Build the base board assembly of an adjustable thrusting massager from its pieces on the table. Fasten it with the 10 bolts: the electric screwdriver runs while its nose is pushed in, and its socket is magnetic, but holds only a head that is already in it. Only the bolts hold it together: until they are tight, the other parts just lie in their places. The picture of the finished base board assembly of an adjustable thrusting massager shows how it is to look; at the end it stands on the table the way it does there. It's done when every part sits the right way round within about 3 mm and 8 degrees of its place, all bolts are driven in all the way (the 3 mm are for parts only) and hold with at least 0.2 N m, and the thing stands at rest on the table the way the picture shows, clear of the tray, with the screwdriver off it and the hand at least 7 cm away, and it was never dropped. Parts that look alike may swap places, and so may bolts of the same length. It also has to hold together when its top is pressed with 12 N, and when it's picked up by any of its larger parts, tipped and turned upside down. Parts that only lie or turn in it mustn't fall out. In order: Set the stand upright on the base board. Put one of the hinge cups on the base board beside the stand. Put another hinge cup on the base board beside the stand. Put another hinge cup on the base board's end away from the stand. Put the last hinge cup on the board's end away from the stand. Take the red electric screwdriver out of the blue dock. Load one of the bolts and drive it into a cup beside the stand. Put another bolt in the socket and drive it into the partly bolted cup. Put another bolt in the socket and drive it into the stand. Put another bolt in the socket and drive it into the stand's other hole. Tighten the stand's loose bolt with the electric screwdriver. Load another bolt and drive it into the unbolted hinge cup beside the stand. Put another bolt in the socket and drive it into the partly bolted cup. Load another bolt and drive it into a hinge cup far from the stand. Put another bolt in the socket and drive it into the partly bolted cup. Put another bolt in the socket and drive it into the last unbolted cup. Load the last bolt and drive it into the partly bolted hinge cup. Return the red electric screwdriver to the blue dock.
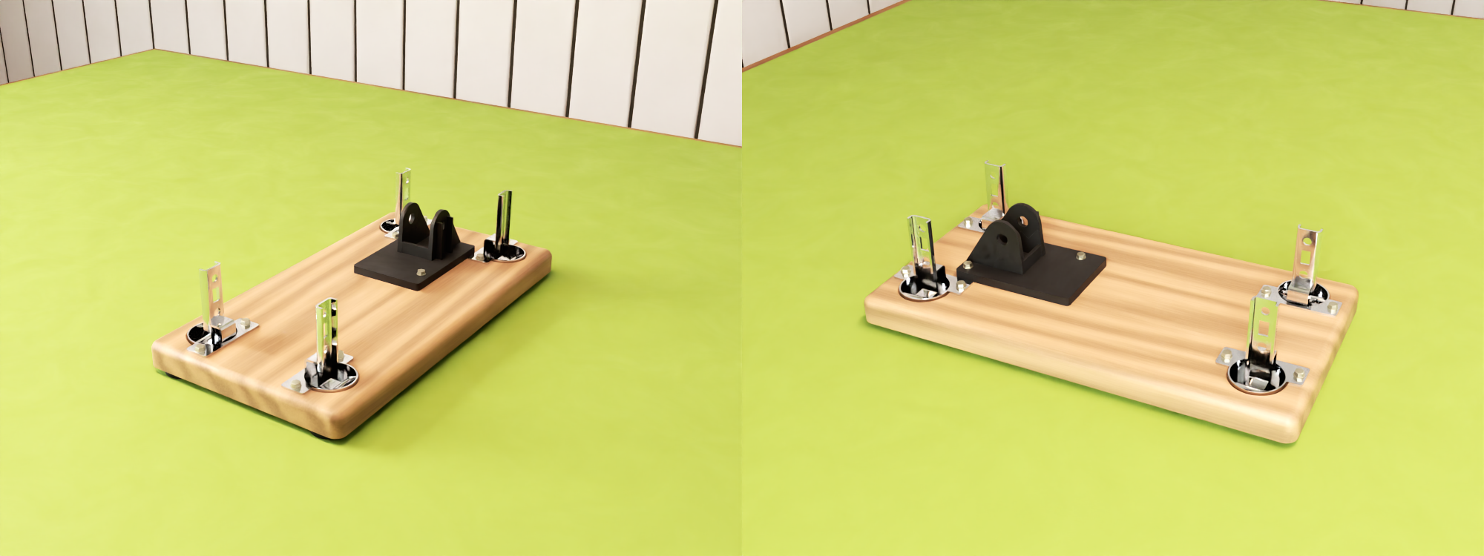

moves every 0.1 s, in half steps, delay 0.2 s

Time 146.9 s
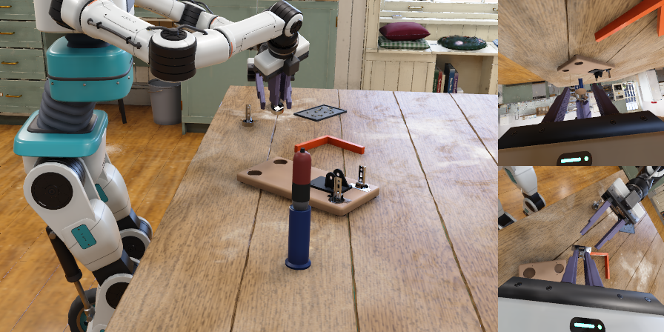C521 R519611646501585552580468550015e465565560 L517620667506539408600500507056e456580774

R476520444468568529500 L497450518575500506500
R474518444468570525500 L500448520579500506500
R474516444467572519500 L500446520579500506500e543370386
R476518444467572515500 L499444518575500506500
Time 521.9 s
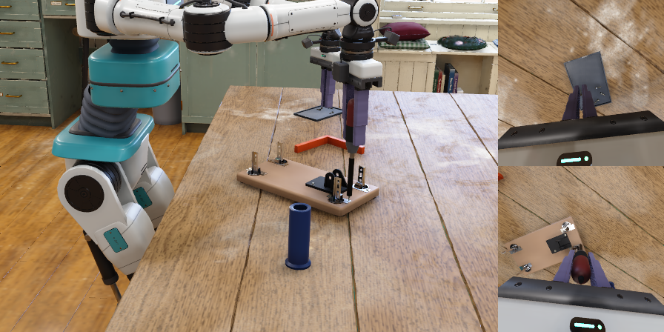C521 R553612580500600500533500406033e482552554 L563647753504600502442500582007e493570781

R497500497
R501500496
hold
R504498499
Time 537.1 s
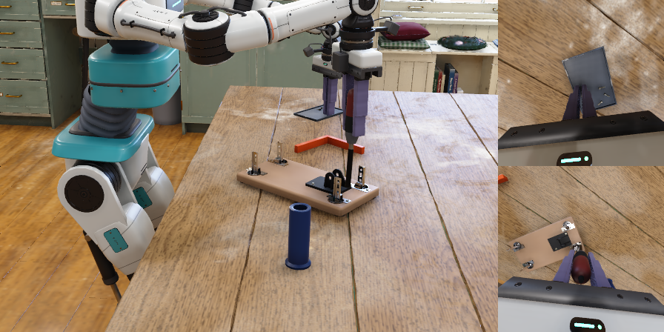C521 R553607579500600501533500406033e483556555 L565653753505600503444501583002e494572778

hold
hold
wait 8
R501490502 L499498502
R503478503 L497490503500502500500
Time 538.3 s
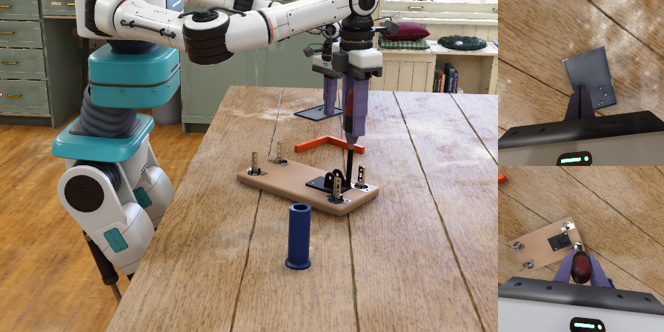C521 R553607579500600501533500406033e483556555 L565653753505600503444501583002e494572778

R501462504 L494474491494510500500
R499448502 L488464476486520502500
R494448516500502500500 L476470455475538500500
R487456537500504500500 L462480435465556499500
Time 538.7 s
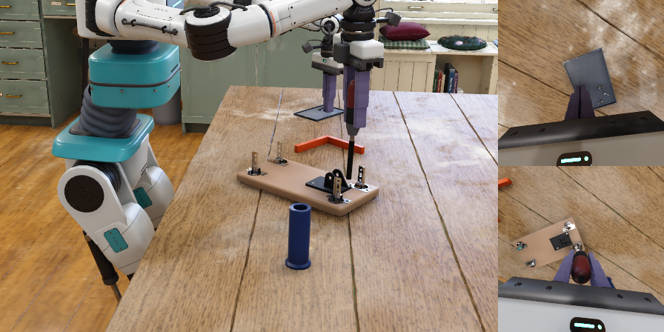C521 R553601579500600501533500406033e483554556 L564650752505600499448503586002e493571780

R478470559500508500500e503476503 L454486425457566495500
R471480580500512500500e503472505 L451488422454570489500
R466490592500514500500e507476511 L452488418452568484500
R465494596501516502500 L451490416451566478500
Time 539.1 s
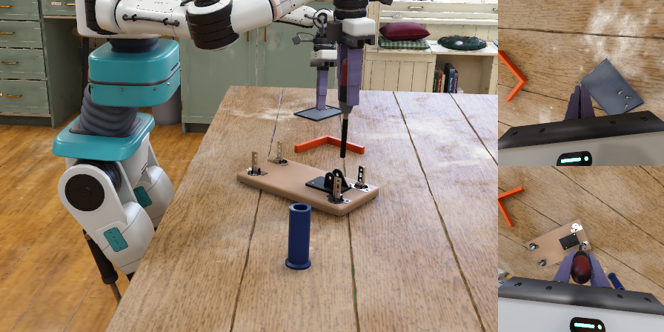C521 R549593589500600500528500404033e484550557 L555644737501596471490529595002e489570784

R465490594502516501500e516484523 L449486416449564472500
R463488596502514499500e517472525 L447482415448560468500
R461490597500514500500 L450482418447556462500
R462492599501516502500 L452482419446552458500
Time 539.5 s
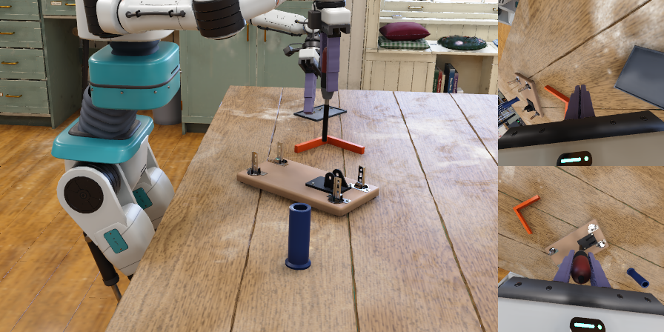C521 R542591611500600500517500401033e487545560 L542641719494579439542558570002e482576788

R462496599501516502500 L452480419447546454500
R461494597500516500500 L452478419445542448500
R461494597502514499500 L450478420444536444500
R463494596502514499500 L448478420446530444500
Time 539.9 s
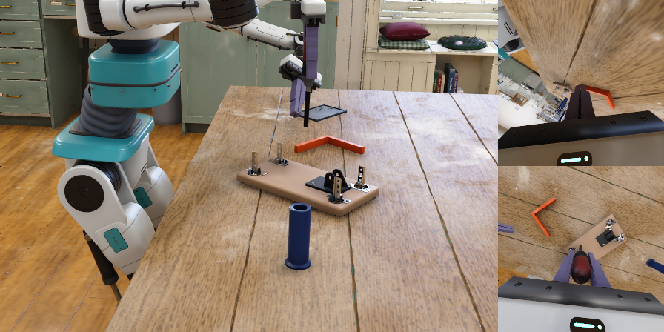C521 R533590633500600500505500400033e493542569 L531637702488551415581555522002e476583789

R463492596501516502500 L452480426448524445500
R461492597501516502500e521480571 L457484431453520448500
R461494597502514499500 L470490440465512462500
R465496594502514499500 L479494450480506478500
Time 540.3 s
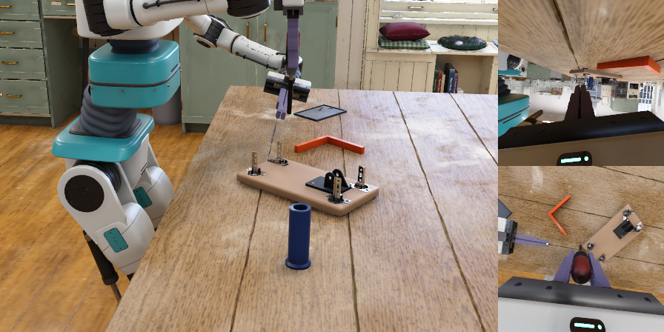C521 R525589655499600500493500400033e499539583 L520633685483519403598517486002e470595785

R472504574500512500500 L487498464
R482514550500508500500 L494500477
R491516527 L499502488499500498500
R499514511
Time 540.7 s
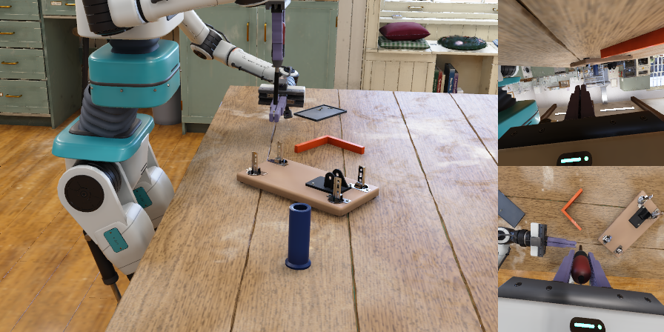C521 R518589674500600500483500401033e502536600 L516632675481509402598501481002e468603779

R501508502
hold
hold
hold
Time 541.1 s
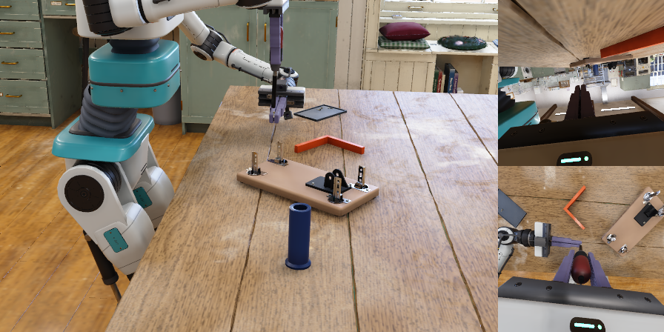C521 R517592676500600500483500402033e502538602 L516632674481509402598500481002e468603778

hold
hold
hold
L500500500500500500509
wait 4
L500498500500500500509
hold
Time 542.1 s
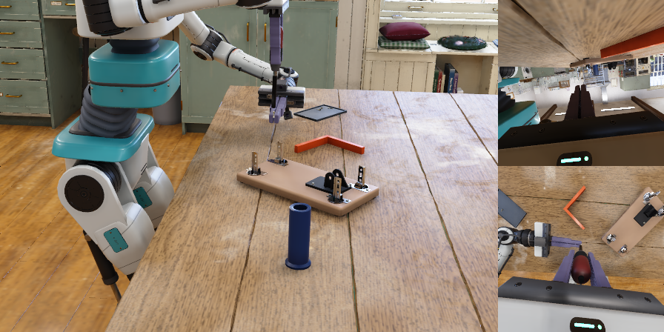C521 R517592676500600500483500402033e502538602 L516632674481509402598500481003e468603778

L500500500500500500509
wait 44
R500500500
R501506498500502500500
R501512496
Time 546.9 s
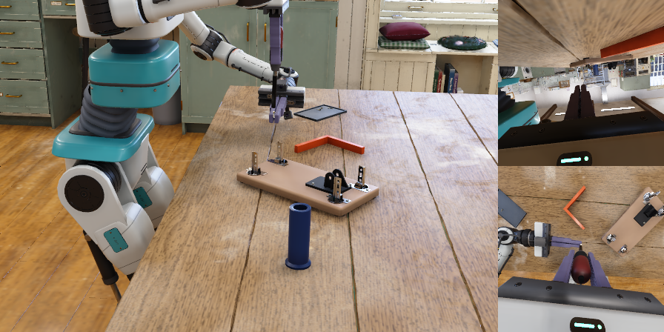C521 R517592676500600500483500402033e502538602 L516632674481509402598500481003e468603778

R499512498
R500510500
R500510500
R499508498
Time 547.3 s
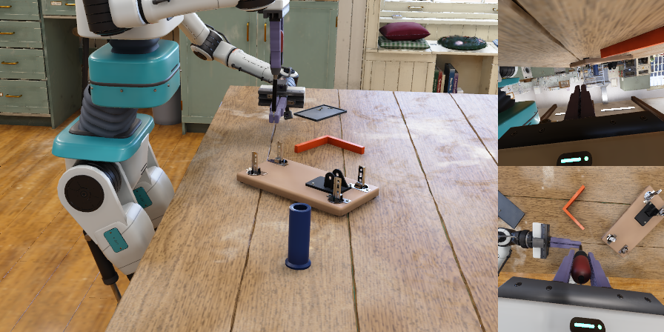C521 R517595676500600500482500402033e502539602 L516632674481509402598500481003e468603778

R499506498 L500496500494500502509
R500504500 L502498499488500503500
L502498499
R499500502500500500500
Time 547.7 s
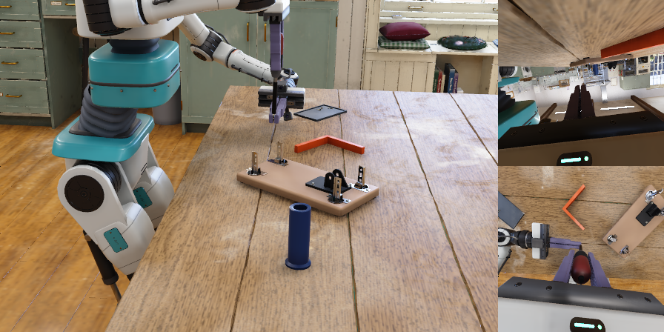C521 R517596676500600501482501402033e503540601 L515633674481506402598500481003e468604778

hold
R499500502
R499502502500500500500
R501502502
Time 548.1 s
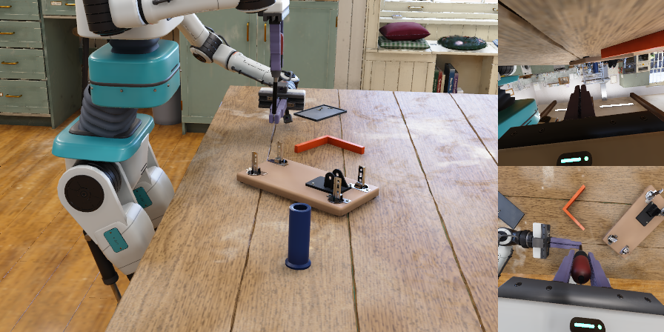C521 R517596676500600501482501402033e503540602 L516633674481504402598501481003e468605777

R500506500
R502510499
R501512498
R501510498
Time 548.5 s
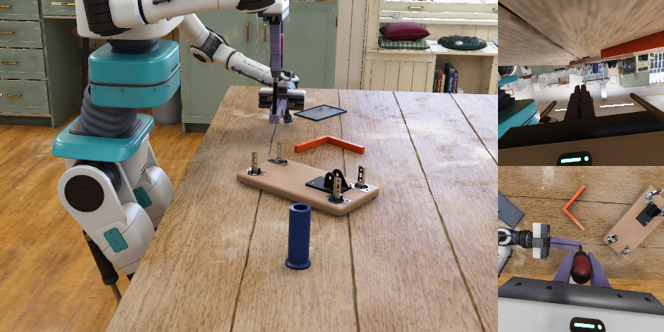C521 R518597676500600500482500402033e503540602 L516633674481505402598501481003e468605777

R501508498
hold
R501506502
hold
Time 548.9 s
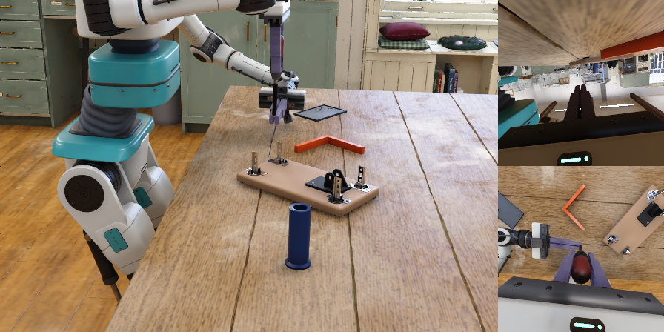C521 R518598676500600501482501402033e503540601 L516633674481505402598501481003e468605777

R500498500500500500500 L500498500500500500500
hold
L499500498500498500509
L500500500
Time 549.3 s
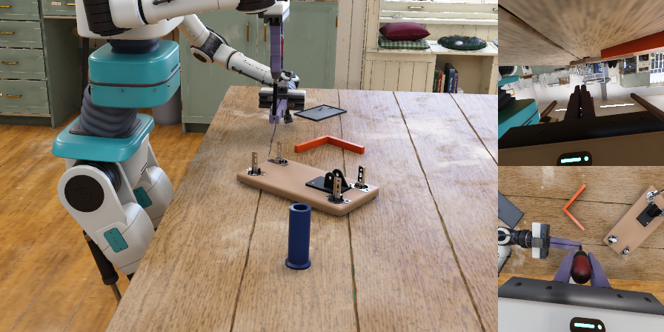C521 R518597676500600500482500402033e503540602 L516633674480505402598501480003e468605777

R500502500
hold
L500498500
hold
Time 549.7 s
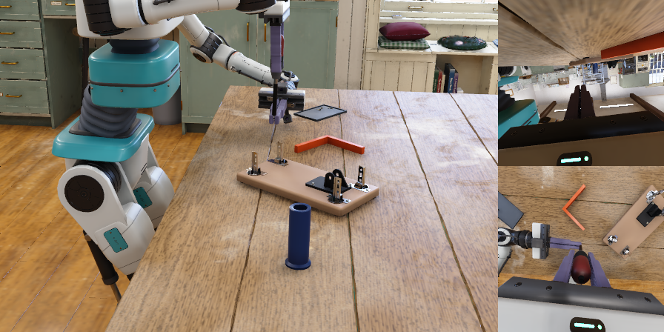C521 R518597676500600501482500402033e503540602 L516633674481505402598501481003e468605777

hold
L501496502496502499500
R500498500
R502496499
R499496498
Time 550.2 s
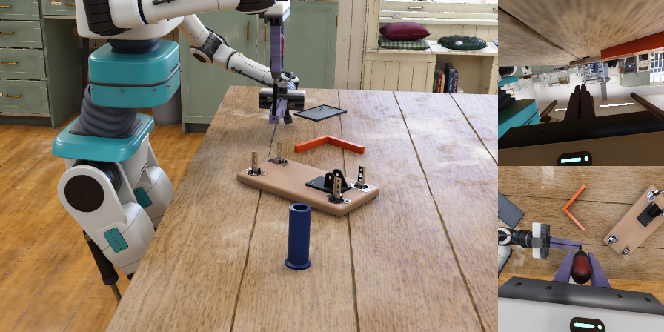C521 R518597676500600501482501402033e503540602 L516633674480504402598500480003e468605777

R499496498
hold
hold
R500498500
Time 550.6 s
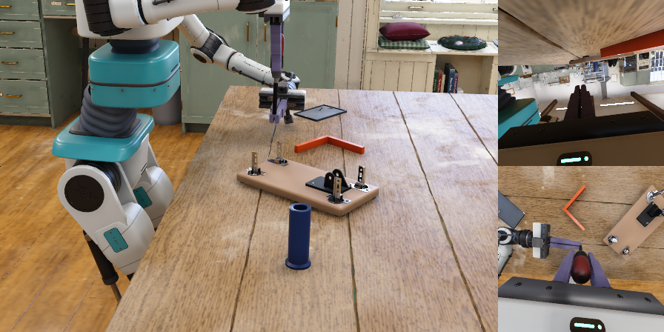C521 R518597676500600501482501402033e503540601 L516632674480503402598500480003e468605776

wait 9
R500496500
hold
hold
hold
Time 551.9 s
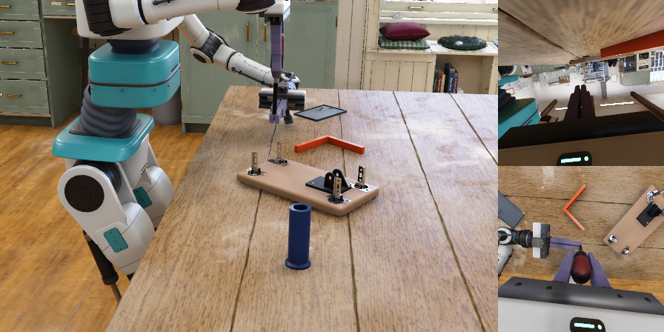C521 R518597676500600501482501402033e503540601 L516632674480503402598500480003e468605776

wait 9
R499500498
L500502500500500500514
R499500498
hold
hold
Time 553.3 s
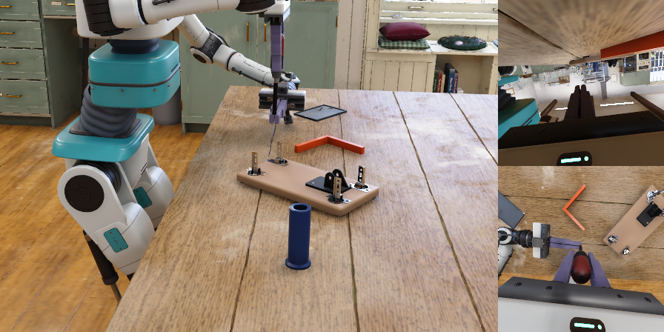C521 R518597676500600501482501402033e503540601 L516633674480503402598500480003e468605776

hold
hold
hold
hold
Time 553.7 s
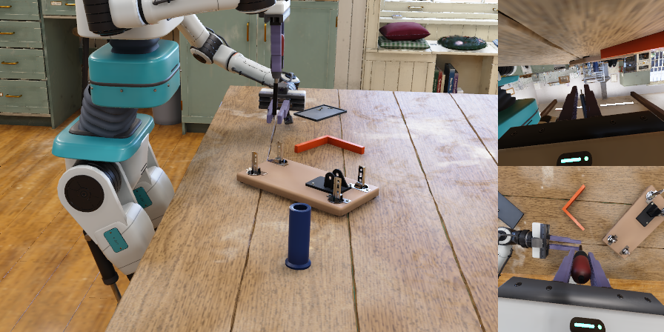C521 R518597676500600501482501402033e503540601 L516633674480503402598500480017e468605776

hold
hold
hold
hold
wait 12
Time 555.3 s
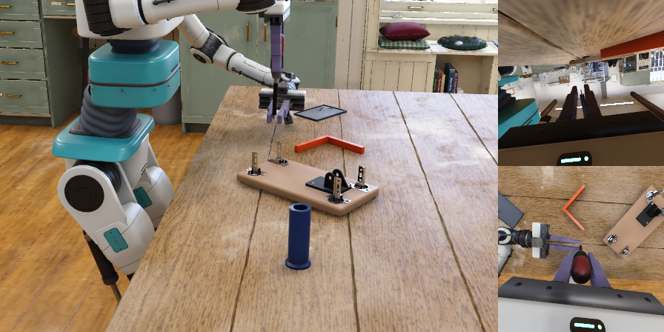C521 R518597676500600501482501402033e503540601 L516633674480503402598500480017e468605776

hold
hold
hold
hold
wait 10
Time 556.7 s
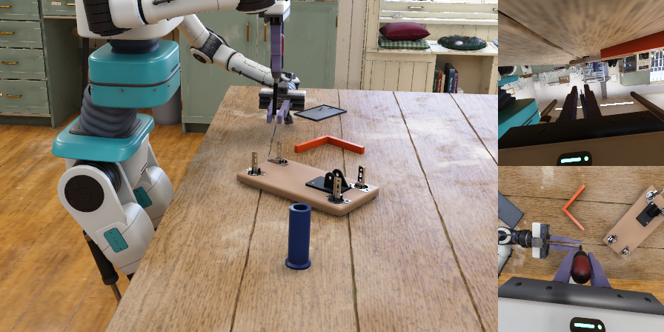C521 R518597676500600501482501402033e503540601 L516633674480503402598500480017e468605776

hold
hold
hold
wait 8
R499492498 L503500510502500499500
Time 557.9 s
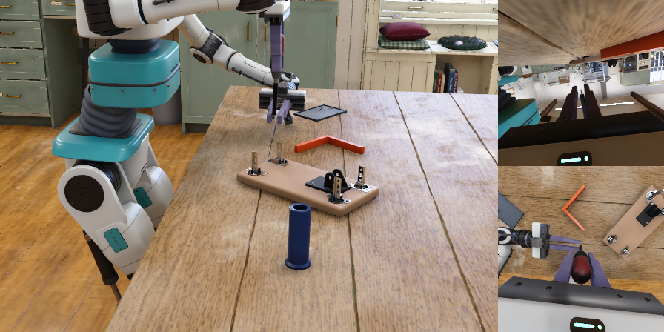C521 R518597676500600501482501402033e503540601 L516633674480503402598500480017e468605776

R497486490 L504500522504500501500
R496484468 L513502542514502505500
R494484444 L522506560528506511500
R490490422 L532510576546508517500
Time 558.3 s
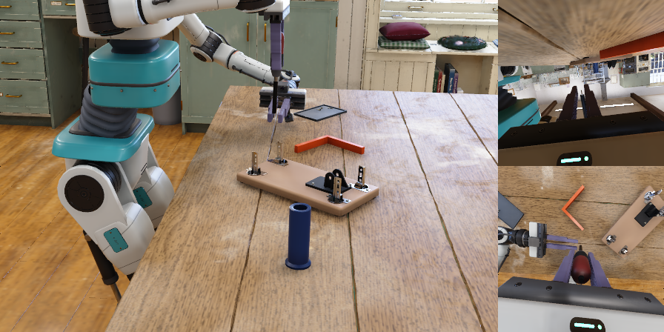C521 R517595674500600501482501402033e502539600 L516633678480506402598502480017e468604777

R484496407500500500500 L538512591561510519494
R481500404 L543514600570508521500
R483502403 L543514602573502520500
R485500403498500501500 L542512605574500516504
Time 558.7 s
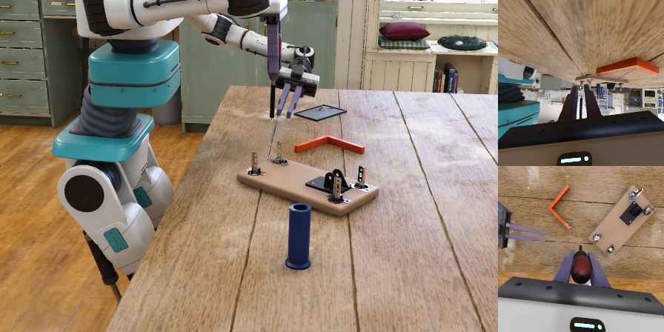C521 R515594656501600501482502402033e499540584 L524635697472539412595522479017e476592783

R487498402 L542512607574498514500
R485502405 L542510607575494509500
R485506409498500501500 L542508607576492505500
R487514427 L545506608575490501500
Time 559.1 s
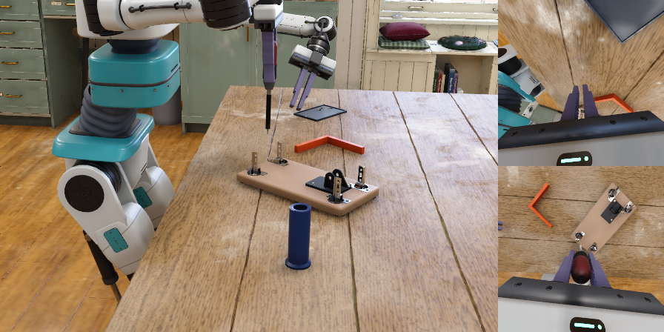C521 R512594634501600501482501402033e489542564 L534637720465576445591541499011e488579781

R491524449 L546504612576488497500
R497536472 L548502614577488492500
R499542490499500498500 L549500609574488489500
R499544496 L547502599567490487500
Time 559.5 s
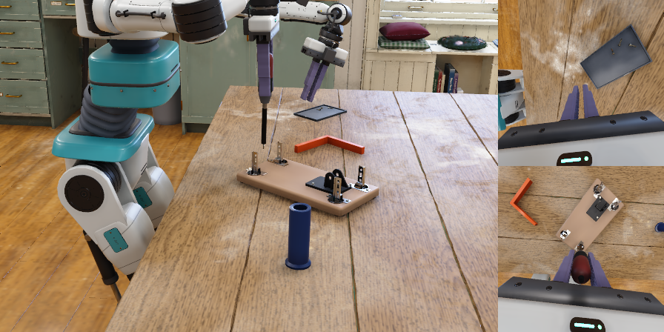C521 R509599619501600501482501402033e479546551 L544637745468594492590533530011e497571775

R499542498 L541508584558494485500
R500530500 L527522555541496489500
R501518502 L515534525521498494500
L506534509
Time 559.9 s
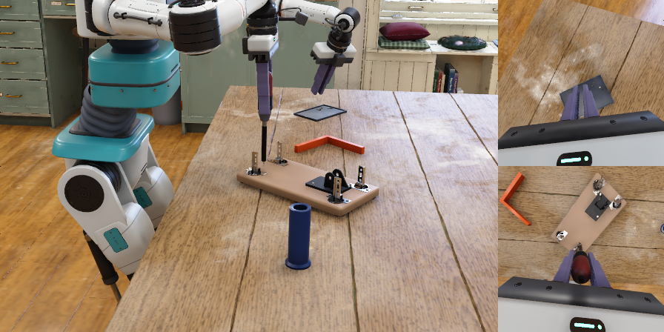C521 R509608618502600500482501402033e477550549 L553638765476591534588505547011e503567768

R500500500 L502526499502502499500
L499514498
hold
hold
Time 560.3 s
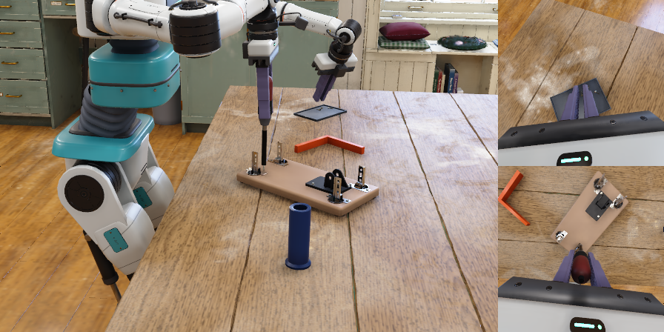C521 R509610618502600500482501402033e477552549 L555645767477589540588502548011e505570764

hold
hold
hold
hold
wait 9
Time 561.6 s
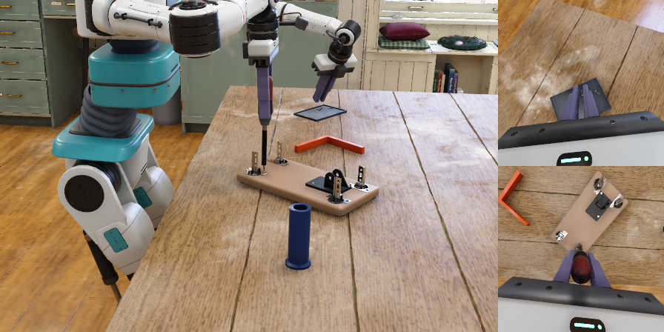C521 R509610618502600500482501402033e477552549 L555645767477589540588501547011e505570764

hold
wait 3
R500504500
R502512501
R504512501
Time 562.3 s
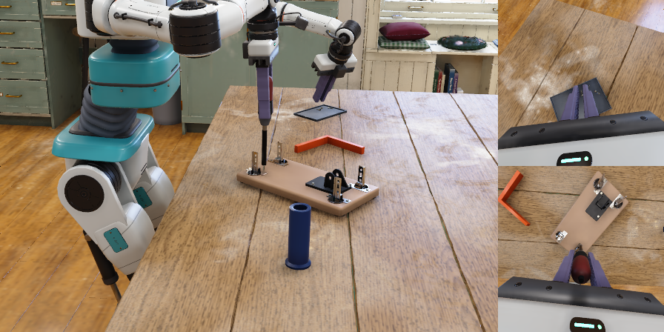C521 R509610618502600500482501402033e477552549 L555645767477589540588501547011e505570764

R506506500
R502502501
R499502502500502500500
R497502503
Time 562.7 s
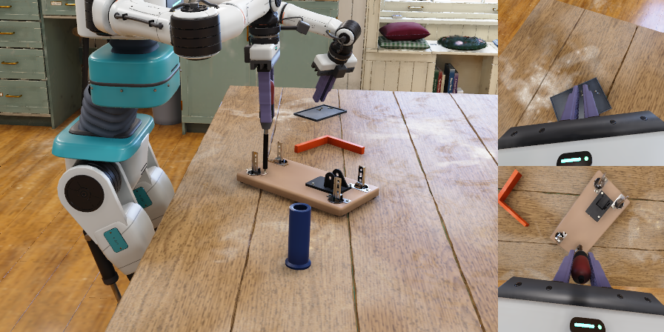C521 R510612618502600500482501402033e477553550 L555645767477589540588501547011e505570764

R495500503
R496500501
R497500497
R499500496 L500500500
